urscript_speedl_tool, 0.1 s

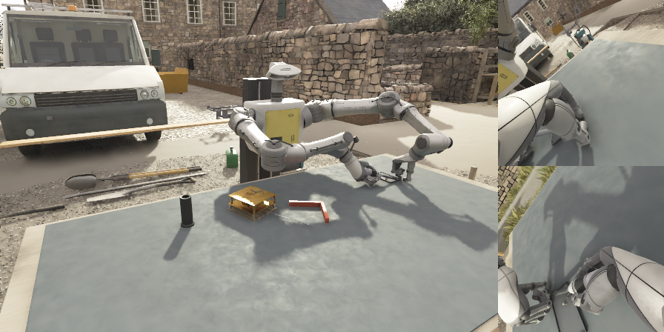R 574 511 1309, 89 35 30, 1 64 -77, 19, tips 15 31 133, 25 69 134, 6 64 133, -11 46 61. L 710 544 1333, 0 100 0, 37 0 -93, 1, tips 18 -38 122, 18 -64 124, 7 -47 80, -11 -43 71. Base. Camera 549, 0 33 94, 100 1 0

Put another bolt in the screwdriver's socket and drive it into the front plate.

speedl(in_tool([-0.012, -0.026, -0.103, 0.00, 0.00, 0.00]), a=5) # right
rq_move(245) # right
set_thumb([0.000, 0.000, 0.000]) # right
set_index([0.000, 0.000, 0.000]) # right
set_middle([0.000, 0.000, 0.000]) # right
set_ring([0.000, 0.000, 0.000]) # right
speedl(in_tool([0.000, 0.000, 0.000, 0.00, 0.00, 0.00]), a=5) # left
rq_move(251) # left
set_thumb([0.000, 0.000, 0.000]) # left
set_index([0.000, 0.000, 0.000]) # left
set_middle([0.000, 0.000, 0.000]) # left
set_ring([0.000, 0.000, 0.000]) # left
set_base([0.000, 0.000, 0.00])
